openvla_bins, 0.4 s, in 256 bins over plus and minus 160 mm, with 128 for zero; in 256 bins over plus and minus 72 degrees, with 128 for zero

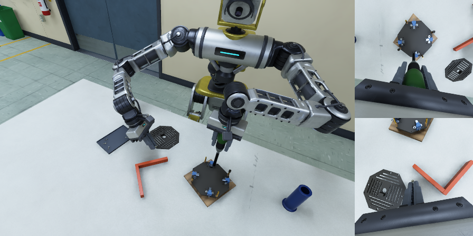R -101 112 755, 43 78 47, -32 61 -73, 3. L 150 93 644, -5 74 67, -88 -35 33, 36. Base. Camera 658, 4 -73 -68

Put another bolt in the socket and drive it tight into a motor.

198 150 98 118 150 107 12 128 128 128 128 128 128 61 128 128 128
